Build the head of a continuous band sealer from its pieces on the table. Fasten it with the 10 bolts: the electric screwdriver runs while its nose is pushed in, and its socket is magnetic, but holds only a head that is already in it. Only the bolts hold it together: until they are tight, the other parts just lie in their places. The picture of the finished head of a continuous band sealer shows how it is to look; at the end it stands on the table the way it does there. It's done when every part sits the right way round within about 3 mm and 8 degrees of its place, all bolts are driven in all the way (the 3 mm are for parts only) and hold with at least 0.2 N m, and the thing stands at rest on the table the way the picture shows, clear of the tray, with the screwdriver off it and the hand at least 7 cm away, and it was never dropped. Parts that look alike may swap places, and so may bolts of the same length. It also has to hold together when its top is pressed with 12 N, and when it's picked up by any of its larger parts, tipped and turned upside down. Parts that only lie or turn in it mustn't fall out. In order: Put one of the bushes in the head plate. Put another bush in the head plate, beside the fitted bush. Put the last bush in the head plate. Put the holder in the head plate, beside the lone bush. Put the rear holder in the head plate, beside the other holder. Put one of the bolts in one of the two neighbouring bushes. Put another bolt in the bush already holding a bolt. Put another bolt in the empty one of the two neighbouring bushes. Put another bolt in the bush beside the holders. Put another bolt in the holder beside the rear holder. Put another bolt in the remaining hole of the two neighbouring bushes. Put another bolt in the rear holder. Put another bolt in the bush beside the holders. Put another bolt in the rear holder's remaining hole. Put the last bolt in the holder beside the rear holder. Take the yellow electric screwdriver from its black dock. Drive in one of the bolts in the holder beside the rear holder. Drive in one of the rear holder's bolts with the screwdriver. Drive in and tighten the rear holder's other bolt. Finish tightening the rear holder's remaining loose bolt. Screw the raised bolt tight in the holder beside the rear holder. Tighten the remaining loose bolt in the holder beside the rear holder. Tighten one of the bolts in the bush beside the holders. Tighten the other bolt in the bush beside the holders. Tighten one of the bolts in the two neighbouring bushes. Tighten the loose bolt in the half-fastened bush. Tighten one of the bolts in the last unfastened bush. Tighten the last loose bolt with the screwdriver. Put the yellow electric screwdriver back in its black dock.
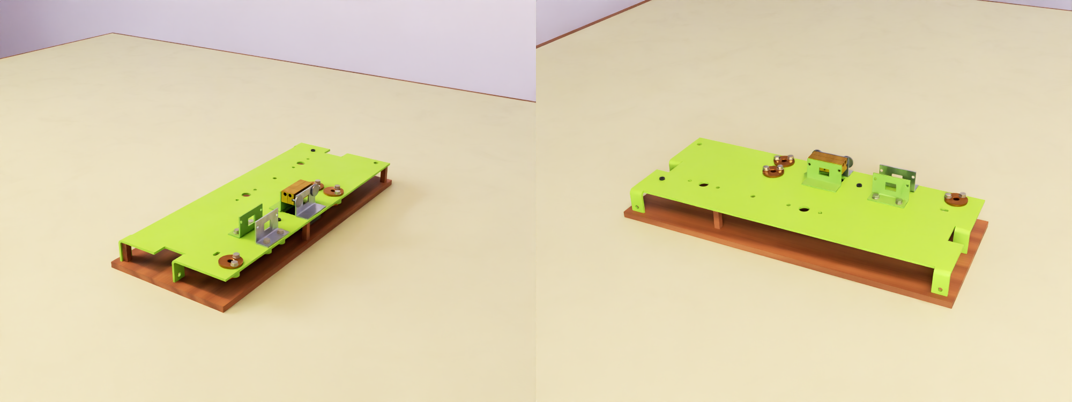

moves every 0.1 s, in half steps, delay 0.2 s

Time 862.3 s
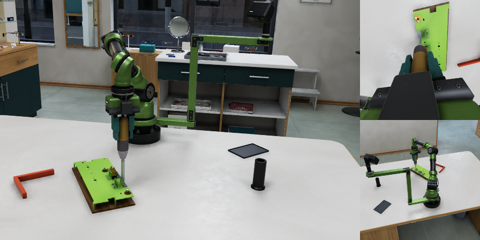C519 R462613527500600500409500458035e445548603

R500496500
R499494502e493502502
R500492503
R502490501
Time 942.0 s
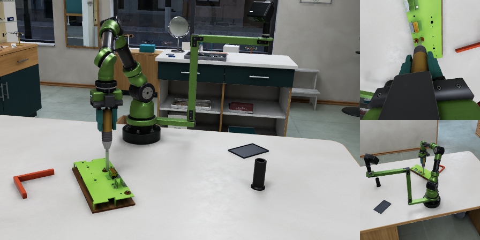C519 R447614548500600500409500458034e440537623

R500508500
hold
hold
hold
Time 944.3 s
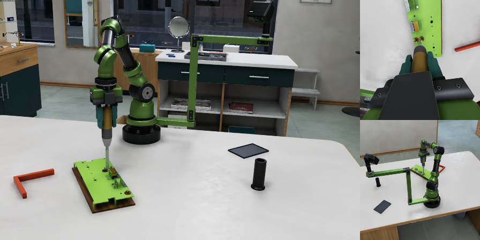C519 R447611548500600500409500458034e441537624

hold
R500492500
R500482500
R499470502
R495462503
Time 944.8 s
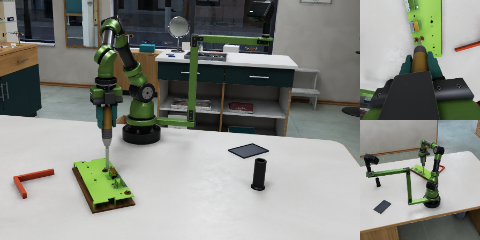C519 R446611548500600500409500458034e441537624

R490466505
R486478507
R489490506
hold
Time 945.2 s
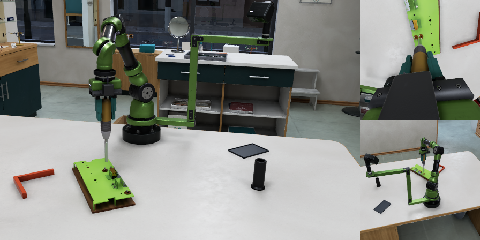C519 R446605549500600500409500458034e443536626

hold
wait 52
R500500500
R500504503
R500510506
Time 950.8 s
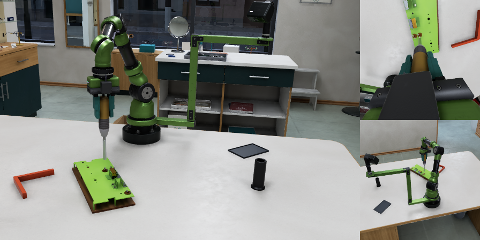C519 R444603550500600500409500458034e443535627

R499518504
R500524500
R500526500
R500520500
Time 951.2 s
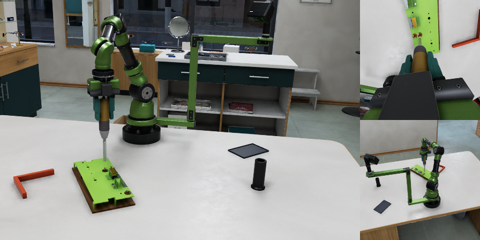C519 R444606550500600500409500458034e443535627

R500512500e490506497
R500508500
R500504500
hold
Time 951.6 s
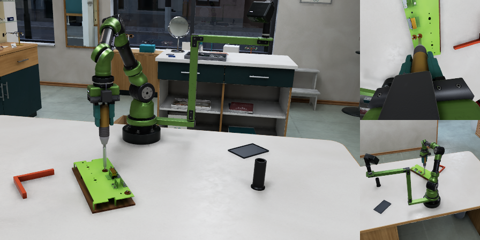C519 R444611550500600500409500458034e441536626

R498500499
R497502500
R497506500
R498510499
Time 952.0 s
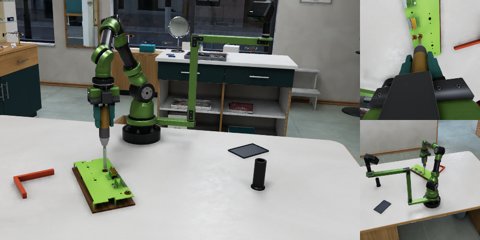C519 R444612550500600500409500458034e440536626

R498510499
hold
R500508500
hold
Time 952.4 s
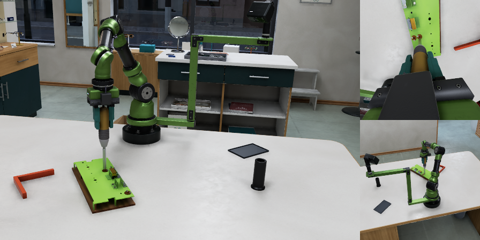C519 R444613550500600500409500458034e440537626

hold
hold
hold
R499506502
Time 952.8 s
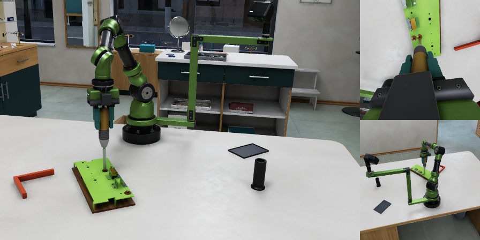C519 R444613550500600500409500458034e440537626

hold
hold
hold
hold
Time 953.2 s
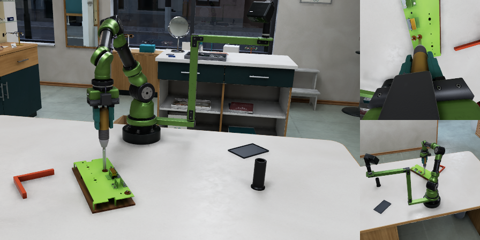C519 R444613550500600500409500458034e440537626

hold
hold
hold
hold
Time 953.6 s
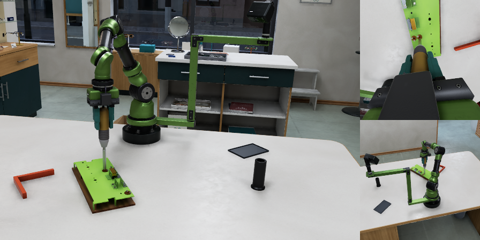C519 R444613550500600500409500458034e440537626

R499506502
R500508500
hold
hold
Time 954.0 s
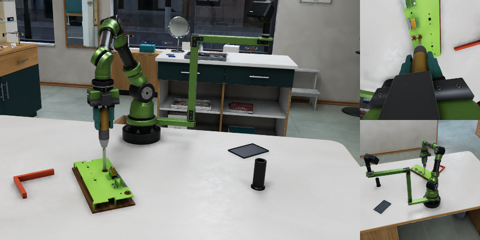C519 R444613550500600500409500458034e440537626

R499506502
hold
hold
hold
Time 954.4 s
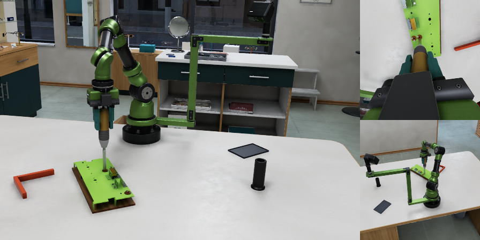C519 R444614550500600500409500458034e440537625

R499508502
hold
hold
hold
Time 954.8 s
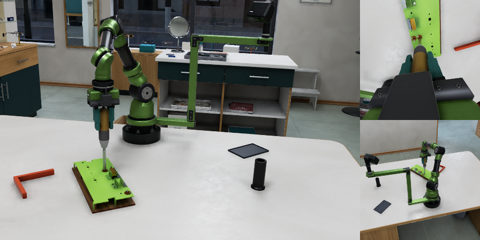C519 R444614550500600500409500458034e440537626

hold
hold
hold
R499508502
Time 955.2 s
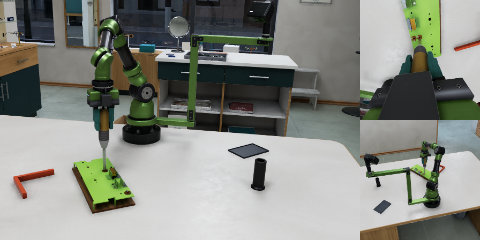C519 R444614550500600500409500458034e440537626

hold
hold
hold
hold
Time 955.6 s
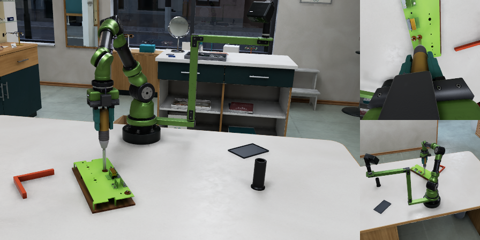C519 R444614550500600500409500458034e440537625

hold
hold
hold
hold
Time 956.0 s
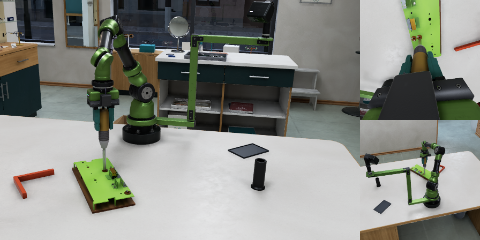C519 R444614550500600500409500458034e440537625

R499502502
R499496502
R499490502
R500488500
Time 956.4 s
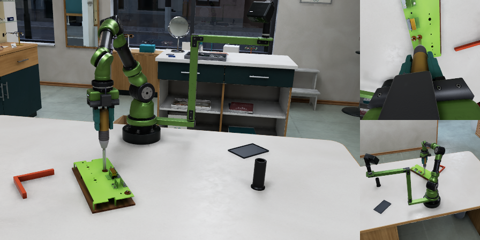C519 R444614550500600500409500458034e440537626

R500486500
hold
R500496500
hold
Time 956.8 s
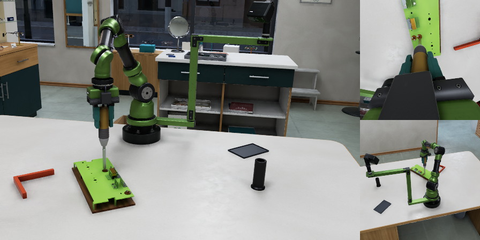C519 R444612550500600500409500458034e440536626

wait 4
R500496500
R500486500
R502474501
R507466504
R516462506
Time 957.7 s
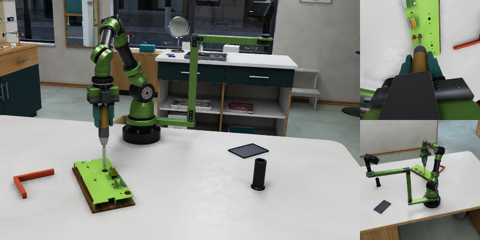C519 R444611550500600500409500458034e441536626

R523472507
R529486509
R520494507
hold
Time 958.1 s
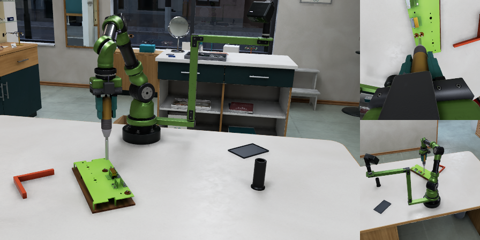C519 R447604551500600500409500458034e444534628

hold
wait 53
R500500500
R499504502
R499510502
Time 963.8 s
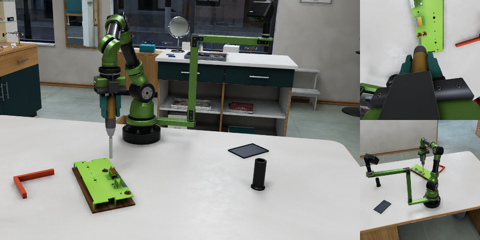C519 R449603552500600500409500458034e445534629

R499518502
R502524501
R502524501
R500520500
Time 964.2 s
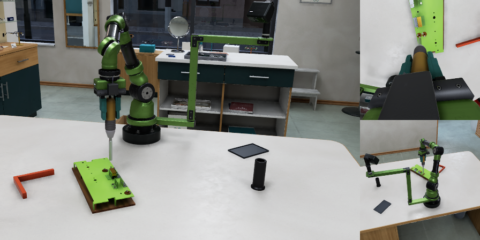C519 R449606552500600500409500458034e445534629

R500514500
R500508500
R500504500
R500502500
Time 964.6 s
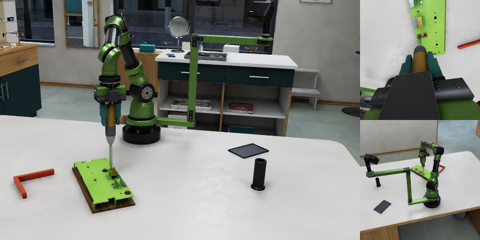C519 R449611552500600500409500458034e444535628

hold
R502500501
R502506501
R502512501
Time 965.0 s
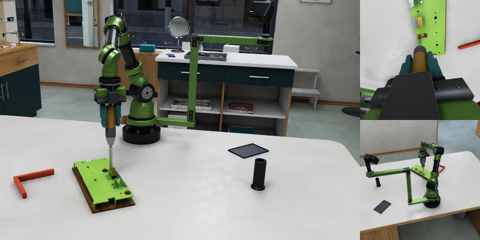C519 R449612552500600500409500458034e444535628

R502512501
R500510500
R500510503
hold
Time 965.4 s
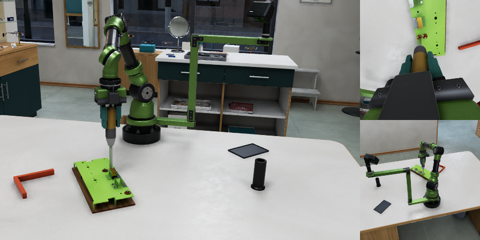C519 R449613552500600499409499458034e444535628

hold
hold
hold
hold
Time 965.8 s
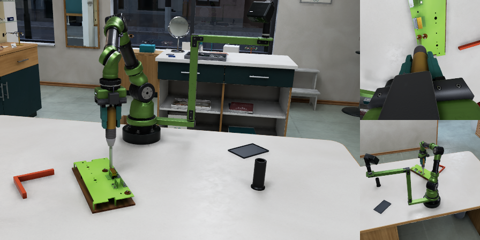C519 R449613552500600499409499458034e444535628

hold
hold
hold
hold
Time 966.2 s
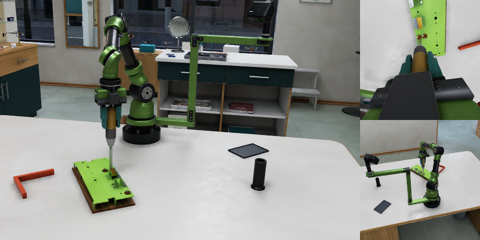C519 R449613552500600499409499458034e444535628

hold
hold
hold
hold
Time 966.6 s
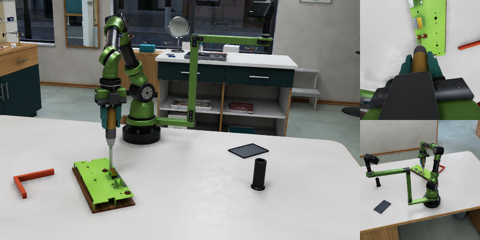C519 R449613552500600499409499458034e444535628

R500502500
R498494499
R498492499
R498494499
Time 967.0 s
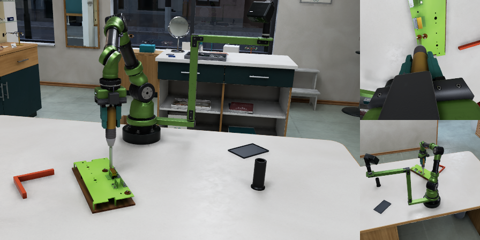C519 R449613552500600499409499458034e444535628

hold
hold
R500496500
hold
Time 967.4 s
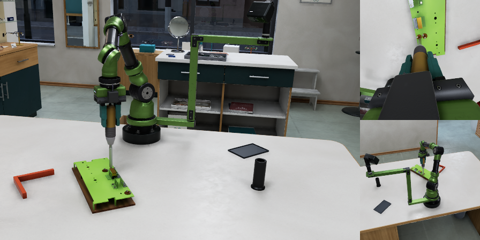C519 R449611552500600500409500458034e444535627

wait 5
R500500500
R500502500
R500502503
hold
R503498503
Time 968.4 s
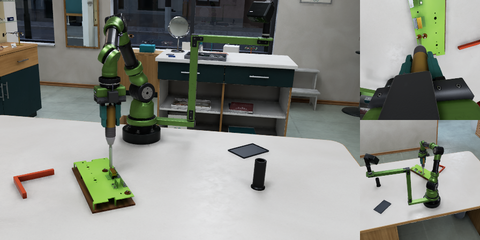C519 R449611552500600500409500458034e444535627

hold
R502498501
R500500500
R500506500e490504497
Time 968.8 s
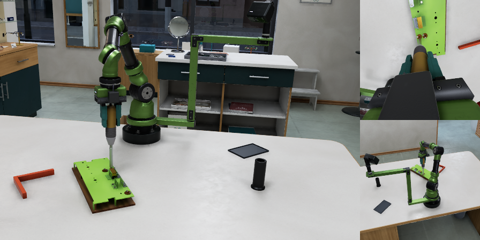C519 R449612552500600500409500458034e444534628

R500512500
R502512501
R502510501
hold
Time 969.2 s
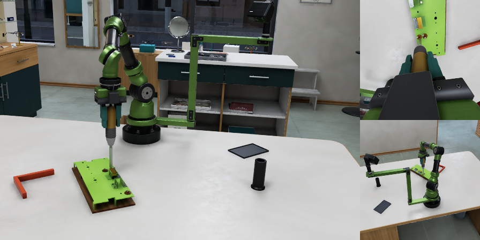C519 R449612552500600499409499458034e443535628

hold
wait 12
R500506500
R499496502
R497492500
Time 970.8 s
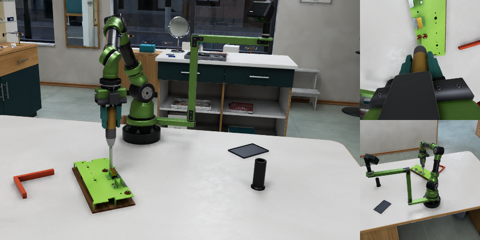C519 R449613552499600499409499458034e443535627

R498494499
R498494499
R500494500
hold
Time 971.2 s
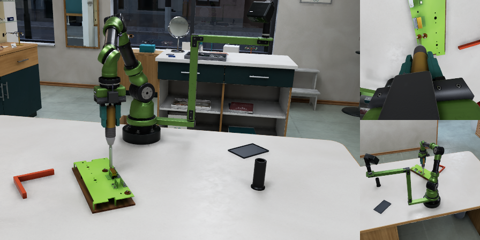C519 R449612552500600500409500458034e443535627

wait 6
R500500500
R500502500
hold
R503500500
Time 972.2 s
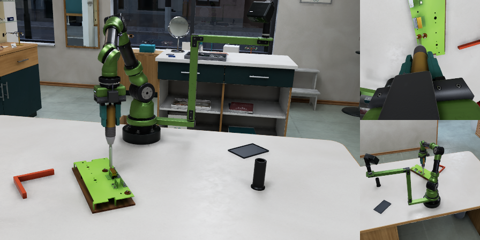C519 R449611552500600500409500458034e443535628

R503498503
R503498503
hold
hold
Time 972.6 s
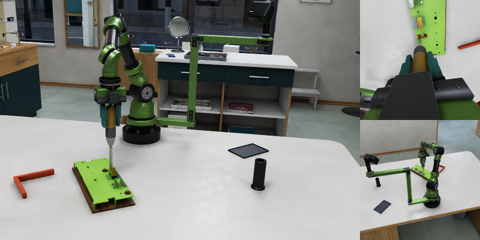C519 R449612552500600500409500458034e443535628

R500506500
R500512500
R500512500
R502510501
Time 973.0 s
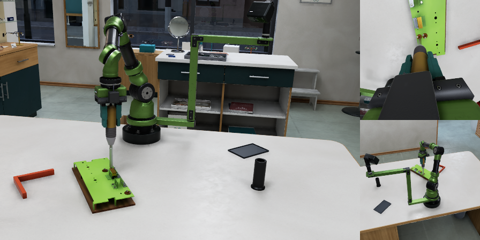C519 R449612552499600499409499458034e443535628

hold
R500510503
hold
hold
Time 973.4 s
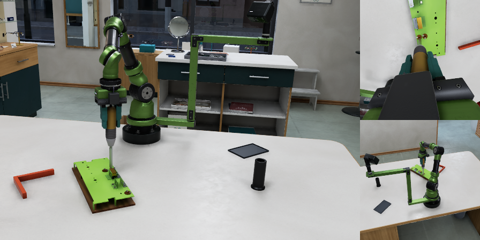C519 R449613552499600499409499458034e443535627

hold
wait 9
R502504501
R502496501
R500498503
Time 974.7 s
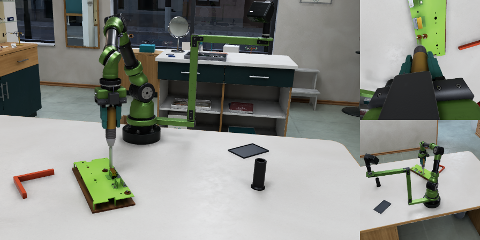C519 R449613552499600499409499458034e443535627

R499506504
R499510504
hold
R499508502
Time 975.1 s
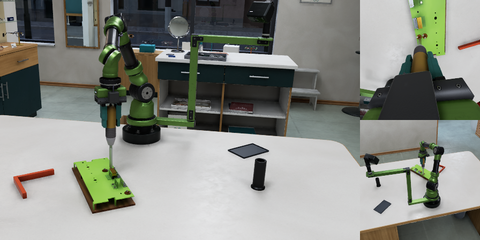C519 R449612552500600499409499458034e443535628

hold
R500506500
R500506500
hold
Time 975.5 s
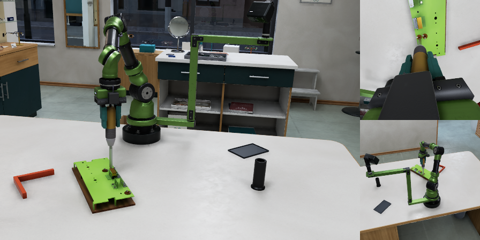C519 R449613552500600499409500458034e443535628

R502506501
R503506500
hold
R503506503
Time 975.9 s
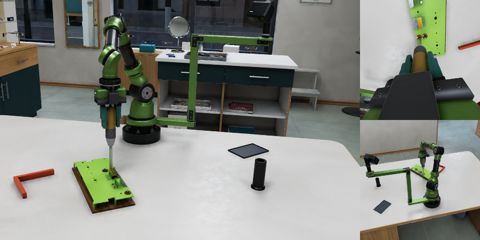C519 R449613552500600500409500458034e443535627

hold
R502506504
hold
R499506504
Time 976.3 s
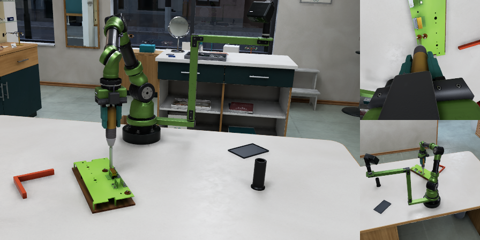C519 R449613552499600499409499458034e444535627

hold
hold
R502506501
R500508500
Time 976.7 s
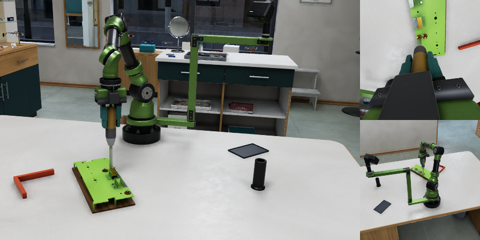C519 R449613552500600499409499458034e444535628

hold
R502508501
R500510503
hold
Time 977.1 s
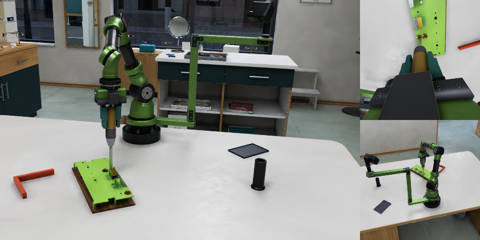C519 R449613552500600499409499458034e443535627

hold
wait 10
R502508501
R502502501
R500496500
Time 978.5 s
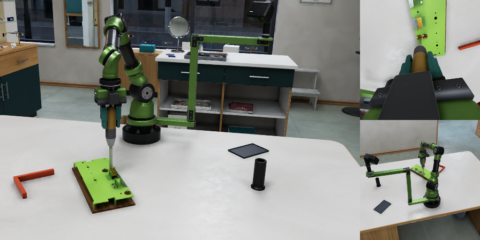C519 R449613552500600499409499458034e443535628

R500492500
R500492500
R498492499
R498492499
